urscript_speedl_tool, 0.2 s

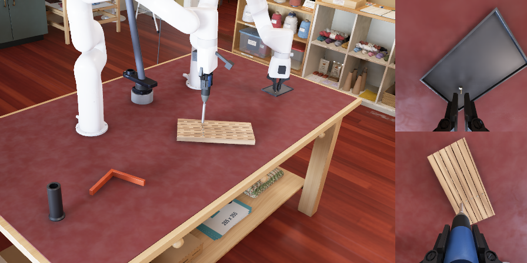R 89 696 1583, 7 100 -3, -40 0 -92, 35. L 462 873 1989, 1 100 -5, 100 0 4, 10. Camera 915, 4 51 86, 100 -8 0

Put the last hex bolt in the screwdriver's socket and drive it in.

speedl(in_tool([-0.001, 0.000, 0.006, 0.00, 0.00, 0.00]), a=5) # right
rq_move(253) # right
speedl(in_tool([-0.002, -0.001, 0.008, 0.00, 0.00, 0.00]), a=5) # left
rq_move(227) # left
